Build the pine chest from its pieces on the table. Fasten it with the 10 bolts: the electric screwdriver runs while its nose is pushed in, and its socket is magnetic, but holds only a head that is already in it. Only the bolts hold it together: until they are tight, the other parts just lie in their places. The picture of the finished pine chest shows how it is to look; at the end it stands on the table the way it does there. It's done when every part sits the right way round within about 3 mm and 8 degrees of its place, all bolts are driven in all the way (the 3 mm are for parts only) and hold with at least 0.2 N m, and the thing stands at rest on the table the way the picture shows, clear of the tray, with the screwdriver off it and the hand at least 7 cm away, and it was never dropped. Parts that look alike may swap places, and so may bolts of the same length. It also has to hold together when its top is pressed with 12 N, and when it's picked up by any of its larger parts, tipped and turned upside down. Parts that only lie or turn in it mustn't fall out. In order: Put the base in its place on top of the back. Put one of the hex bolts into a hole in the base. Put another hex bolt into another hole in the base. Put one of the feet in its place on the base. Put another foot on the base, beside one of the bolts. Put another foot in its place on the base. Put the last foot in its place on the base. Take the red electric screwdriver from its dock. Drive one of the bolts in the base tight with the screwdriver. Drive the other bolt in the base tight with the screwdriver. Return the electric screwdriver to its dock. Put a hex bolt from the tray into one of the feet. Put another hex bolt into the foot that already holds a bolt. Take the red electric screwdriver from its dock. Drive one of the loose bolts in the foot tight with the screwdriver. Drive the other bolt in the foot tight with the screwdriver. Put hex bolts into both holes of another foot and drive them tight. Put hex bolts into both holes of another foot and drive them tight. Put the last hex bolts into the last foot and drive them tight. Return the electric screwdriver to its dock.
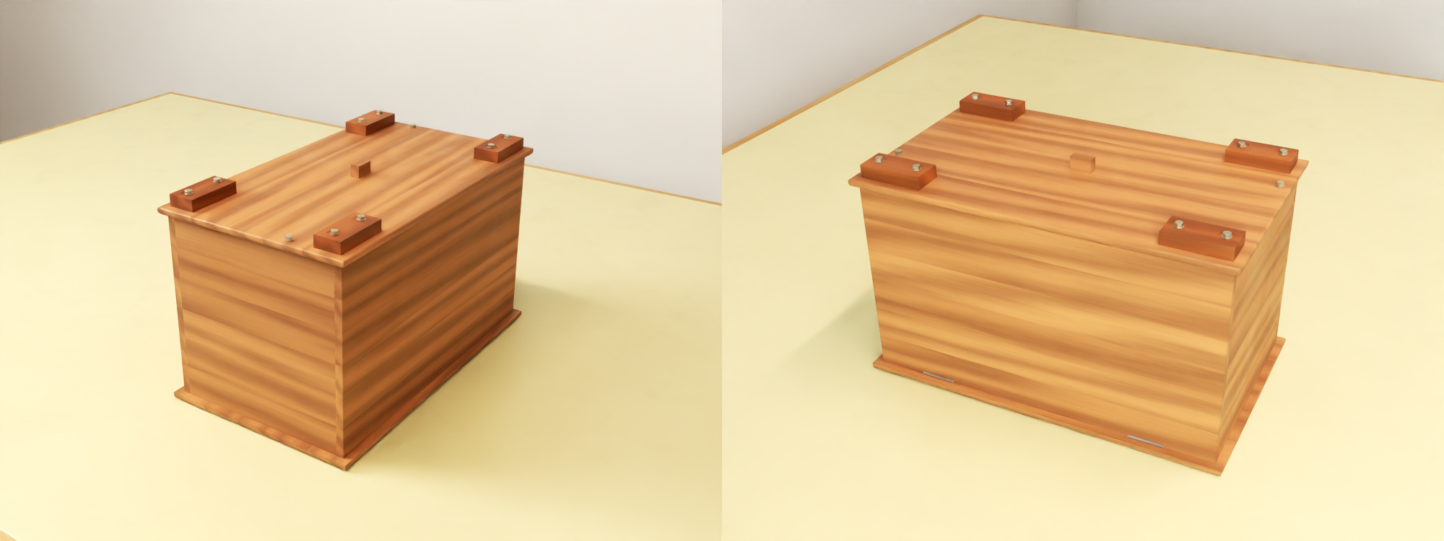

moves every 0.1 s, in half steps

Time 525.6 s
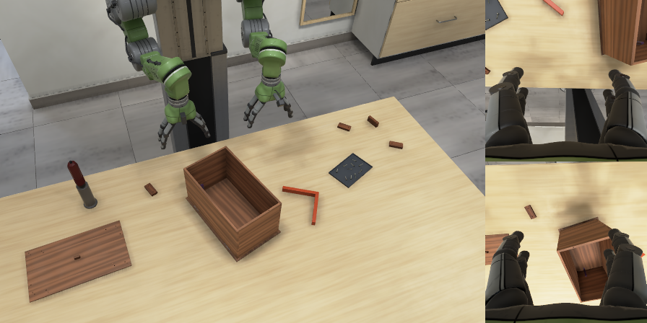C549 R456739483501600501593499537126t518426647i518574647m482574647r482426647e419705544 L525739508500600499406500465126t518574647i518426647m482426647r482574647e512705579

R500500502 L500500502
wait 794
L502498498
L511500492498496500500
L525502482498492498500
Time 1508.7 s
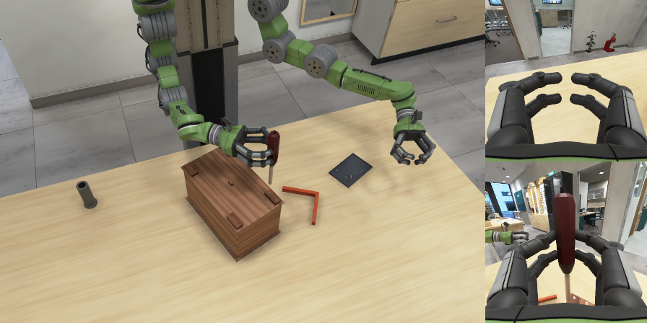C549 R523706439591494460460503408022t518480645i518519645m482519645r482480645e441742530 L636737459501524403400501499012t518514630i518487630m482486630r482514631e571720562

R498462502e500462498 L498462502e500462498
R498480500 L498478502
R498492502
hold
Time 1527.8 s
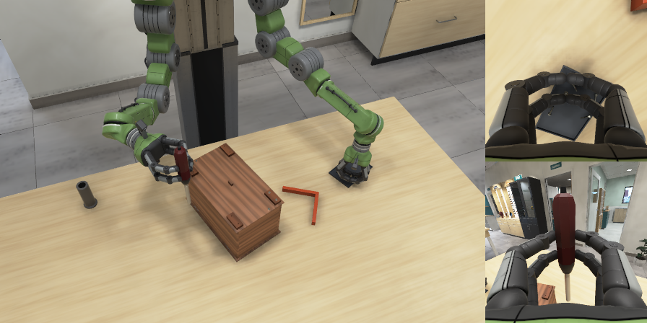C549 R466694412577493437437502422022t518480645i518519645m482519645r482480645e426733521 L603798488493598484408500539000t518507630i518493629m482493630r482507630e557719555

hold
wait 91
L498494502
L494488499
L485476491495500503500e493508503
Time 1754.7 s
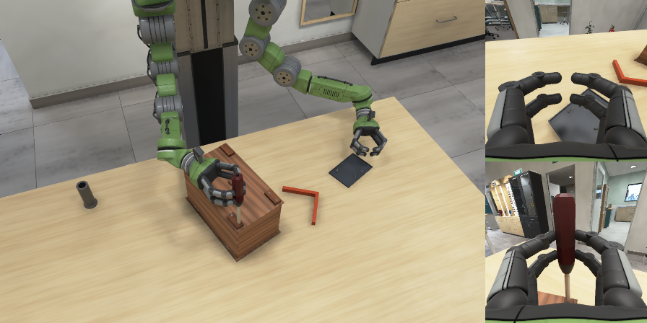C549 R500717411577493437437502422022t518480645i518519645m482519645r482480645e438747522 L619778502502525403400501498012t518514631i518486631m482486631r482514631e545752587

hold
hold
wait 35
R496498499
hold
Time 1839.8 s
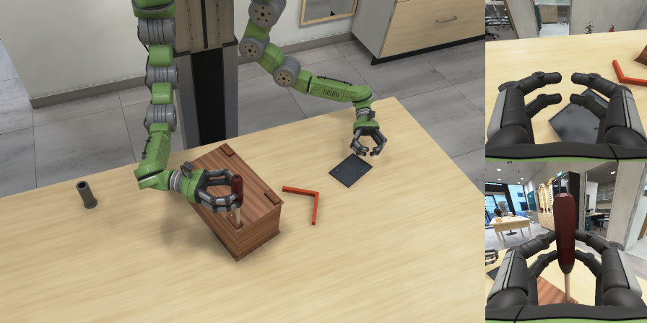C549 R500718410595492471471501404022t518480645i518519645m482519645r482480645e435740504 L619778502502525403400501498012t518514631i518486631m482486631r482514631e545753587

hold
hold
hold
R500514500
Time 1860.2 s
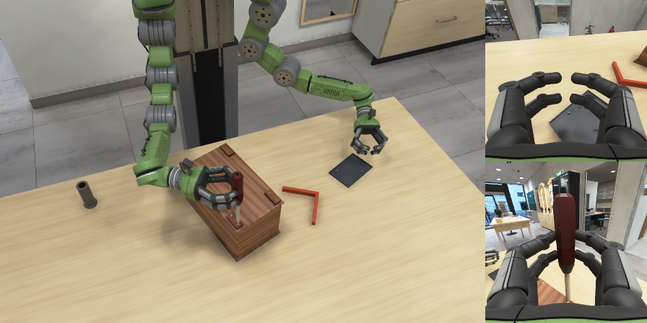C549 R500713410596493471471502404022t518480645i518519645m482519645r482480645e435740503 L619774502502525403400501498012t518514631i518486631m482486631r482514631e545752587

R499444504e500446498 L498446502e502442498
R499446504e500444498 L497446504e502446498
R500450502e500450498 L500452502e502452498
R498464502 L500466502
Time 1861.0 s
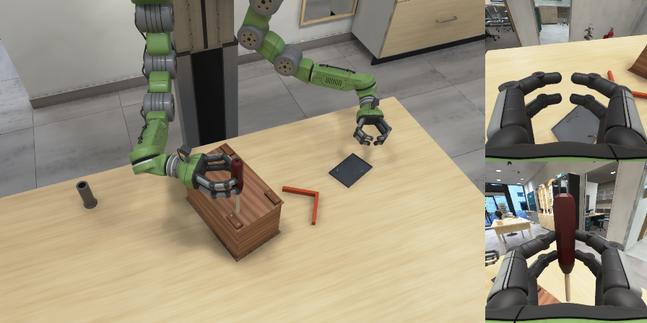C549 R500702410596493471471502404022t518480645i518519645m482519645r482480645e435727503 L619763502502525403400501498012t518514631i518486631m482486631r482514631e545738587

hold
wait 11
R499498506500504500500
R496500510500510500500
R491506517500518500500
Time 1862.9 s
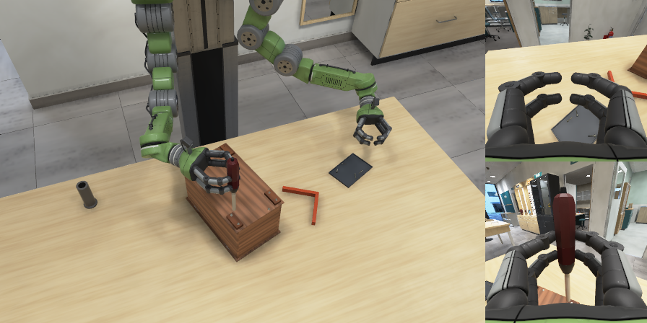C549 R496707415585493448448502414022t518480645i518519645m482519645r482480645e435737520 L619763502502525403400501498012t518514631i518486631m482486631r482514631e545738587

R489526520500524500500
R494520511500516500500
R495514505500510500500
hold
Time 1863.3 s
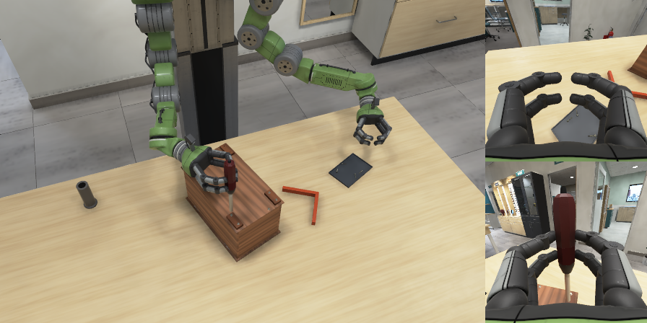C549 R495712417578493437437502422022t518480645i518519645m482519645r482480645e435741529 L619763502502525403400501498012t518514631i518486631m482486631r482514631e545738587

hold
hold
hold
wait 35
R497502504498500498500
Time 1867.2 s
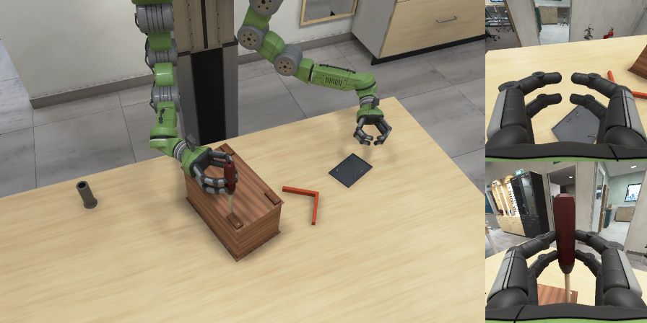C549 R495712417578493437437502422022t518480645i518519645m482519645r482480645e435741529 L619763502502525403400501498012t518514631i518486631m482486631r482514631e545738587

R497506504
R498510502
R498510502
R498510502
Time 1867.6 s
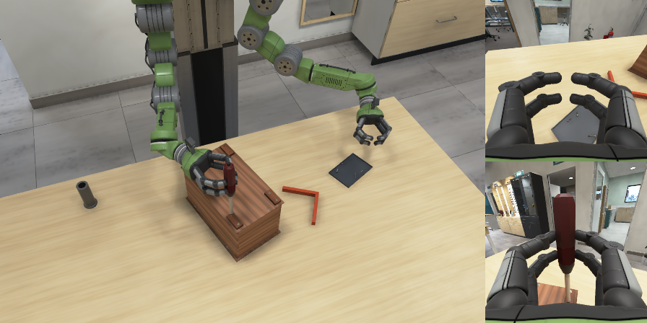C549 R495714417577492437437502422022t518480645i518519645m482519645r482480645e435742530 L619763502502525403400501498012t518514631i518486631m482486631r482514631e545738587

R500510502
R500506502
hold
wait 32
R497500504
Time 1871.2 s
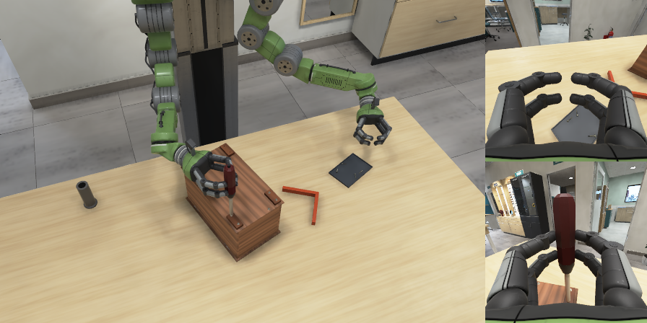C549 R495716417577492437437502422022t518480645i518519645m482519645r482480645e435743530 L619763502502525403400501498012t518514631i518486631m482486631r482514631e545738587

R497502504
R498502502
R498500502
hold
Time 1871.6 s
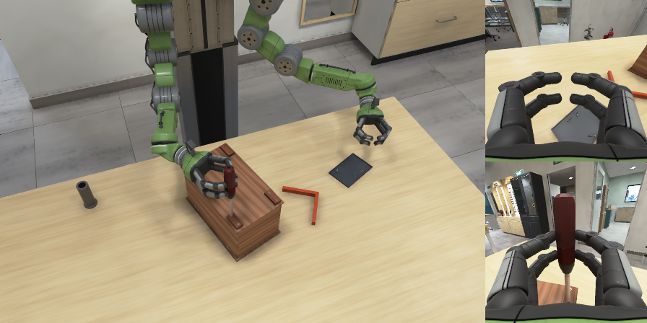C549 R495717417577492437437502422022t518480645i518519645m482519645r482480645e435743531 L619763502502525403400501498012t518514631i518486631m482486631r482514631e545738587

hold
hold
R497498504
hold
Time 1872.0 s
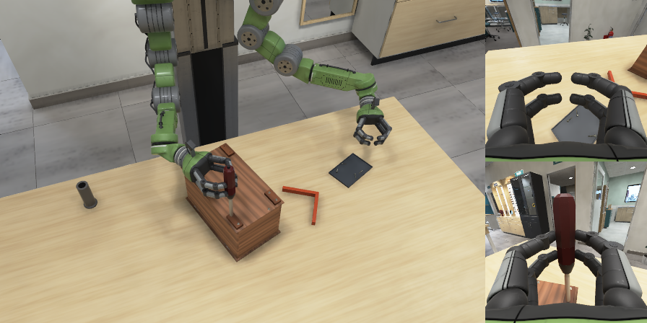C549 R494717418577492437437502422022t518480645i518519645m482519645r482480645e435743531 L619763502502525403400501498012t518514631i518486631m482486631r482514631e545738587

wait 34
R500500502
R500504502
R498508502
R498510502
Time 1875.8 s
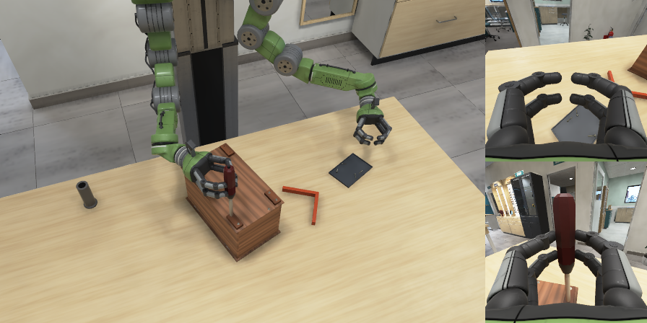C549 R495717418577492437437502422022t518480645i518519645m482519645r482480645e435743531 L619763502502525403400501498012t518514631i518486631m482486631r482514631e545738587

hold
R500510500
hold
R498512500
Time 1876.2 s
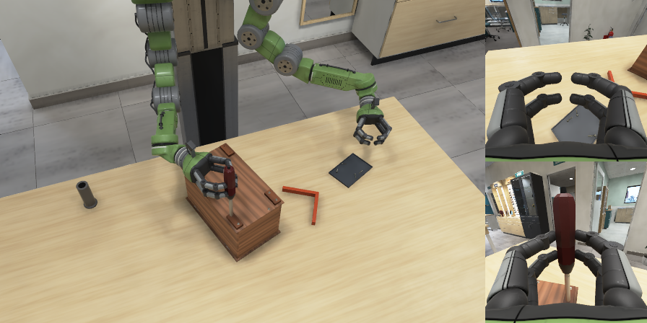C549 R495718418577492437437502422022t518480645i518519645m482519645r482480645e435743531 L619763502502525403400501498012t518514631i518486631m482486631r482514631e545738587

hold
R498512502
hold
R500512502502500500500
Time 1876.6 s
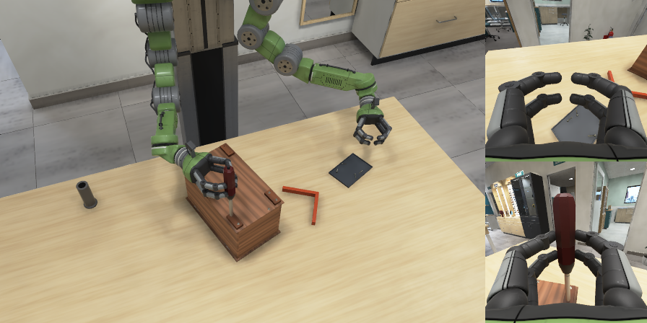C549 R494718418577491437437502422022t518480645i518519645m482519645r482480645e435744531 L619763502502525403400501498012t518514631i518486631m482486631r482514631e545738587

hold
R498512500
R498514500
hold
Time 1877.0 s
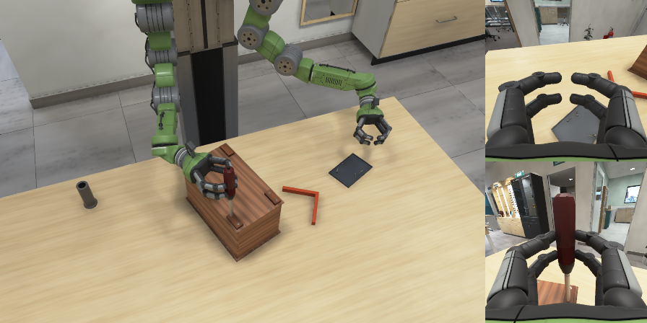C549 R494718418577491437437502422022t518480645i518519645m482519645r482480645e435744531 L619763502502525403400501498012t518514631i518486631m482486631r482514631e545738587

hold
hold
hold
R498514502
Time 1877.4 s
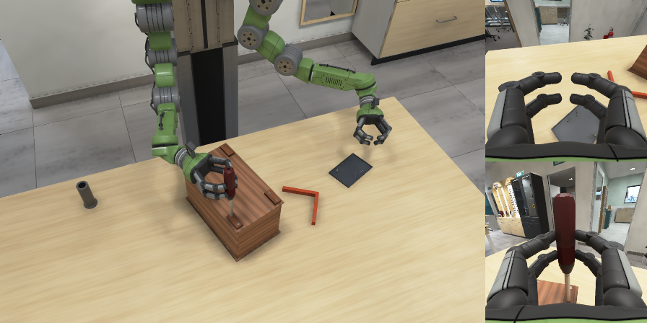C549 R494719418577491437437502422022t518480645i518519645m482519645r482480645e435744531 L619763502502525403400501498012t518514631i518486631m482486631r482514631e545738587

hold
hold
hold
hold
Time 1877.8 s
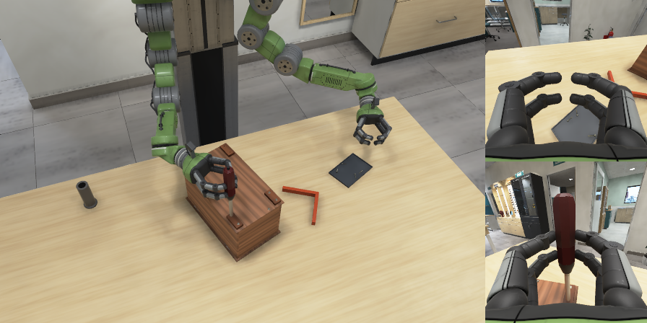C549 R494719418577491437437502422022t518480645i518519645m482519645r482480645e435744531 L619763502502525403400501498012t518514631i518486631m482486631r482514631e545738587

hold
hold
hold
R500514500
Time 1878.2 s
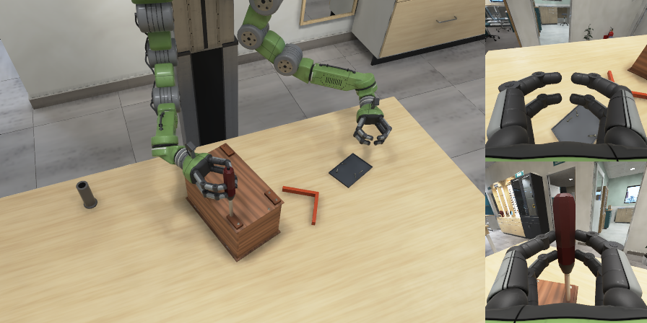C549 R494719418577491437437502422022t518480645i518519645m482519645r482480645e435744531 L619763502502525403400501498012t518514631i518486631m482486631r482514631e545738587

hold
hold
R498512502
hold
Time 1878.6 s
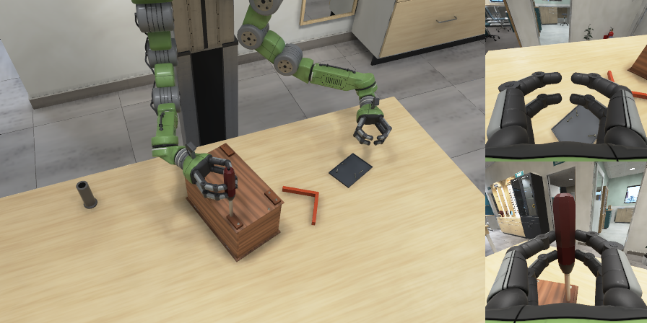C549 R494719418577491437437502422022t518480645i518519645m482519645r482480645e435744531 L619763502502525403400501498012t518514631i518486631m482486631r482514631e545738587

hold
hold
R500514502
hold
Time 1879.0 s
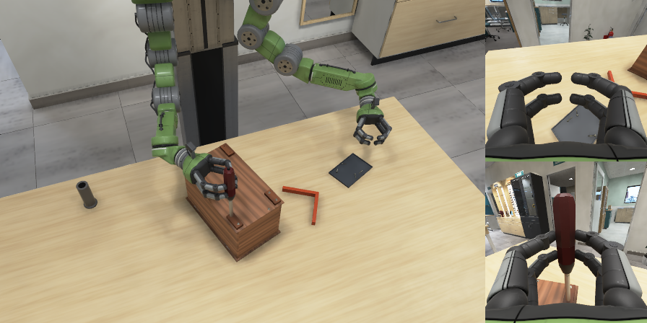C549 R495719418577491437437502422022t518480645i518519645m482519645r482480645e435744531 L619763502502525403400501498012t518514631i518486631m482486631r482514631e545738587

hold
R498512500
hold
hold
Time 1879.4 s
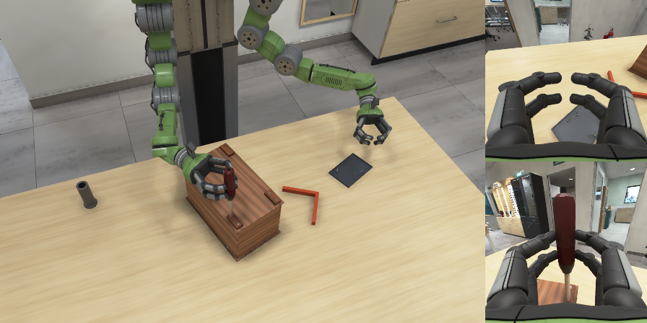C549 R495719418577491437437502422022t518480645i518519645m482519645r482480645e435744531 L619763502502525403400501498012t518514631i518486631m482486631r482514631e545738587

hold
hold
R498512502
hold
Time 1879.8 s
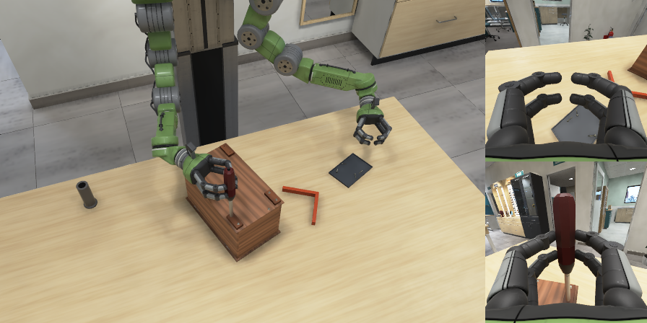C549 R494719418577491437437502422022t518480645i518519645m482519645r482480645e435744531 L619763502502525403400501498012t518514631i518486631m482486631r482514631e545738587

hold
hold
hold
hold
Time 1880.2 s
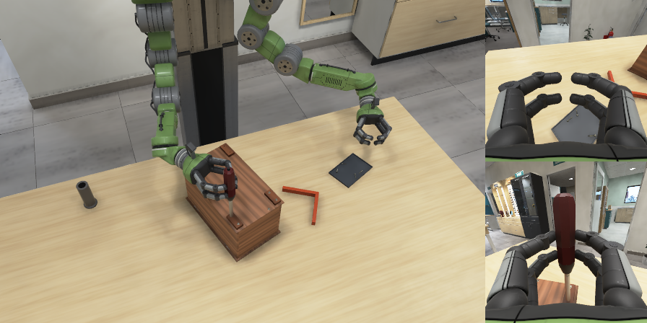C549 R494719418577491437437502422022t518480645i518519645m482519645r482480645e435744531 L619763502502525403400501498012t518514631i518486631m482486631r482514631e545738587

R498512502
hold
hold
R500512500
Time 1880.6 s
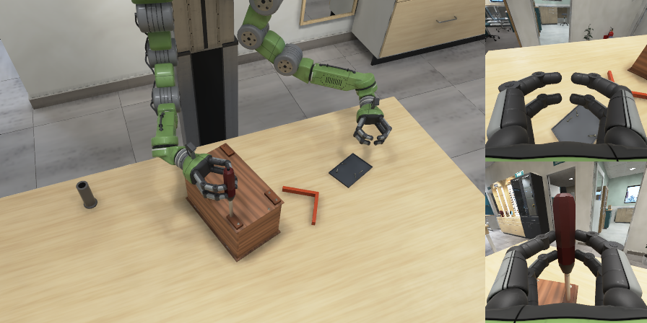C549 R494720418577491437437502422022t518480645i518519645m482519645r482480645e435744531 L619763502502525403400501498012t518514631i518486631m482486631r482514631e545738587

hold
hold
R498512502
hold
